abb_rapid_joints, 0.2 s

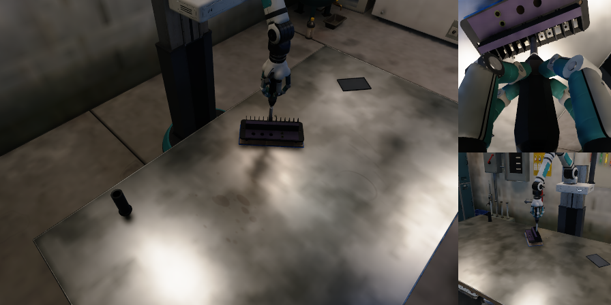R joints 12 41 105 0 33 -156, 569 -108 213, 0 0 -100, -81 58 0, 26, tips 0 -20 145, 20 -6 146, 14 16 146, -12 18 146, -21 -7 145. Torso joints 832. Base. Camera 1103 -917 973, -45 47 -76, 73 69 -1
MoveAbsJ [12.0,40.9,105.4,-0.1,33.4,-156.3], vmax, fine, tool0;
g_MoveTo 26.2;
Set_thumb [0.0,-20.0,144.9];
Set_index [20.0,-6.1,145.7];
Set_middle [14.0,16.4,145.8];
Set_ring [-12.2,17.9,145.8];
Set_little [-20.6,-7.1,145.1];
Set_torso [832.2];
Set_base [0.0,0.0,0.0];

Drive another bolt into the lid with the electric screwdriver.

MoveAbsJ [12.0,40.8,105.4,0.0,33.4,-156.4], vmax, fine, tool0;
g_MoveTo 11.3;
Set_thumb [0.0,7.9,124.9];
Set_index [-18.6,6.0,112.3];
Set_middle [-13.5,-15.6,111.8];
Set_ring [11.5,-16.3,112.8];
Set_little [17.4,6.0,114.1];
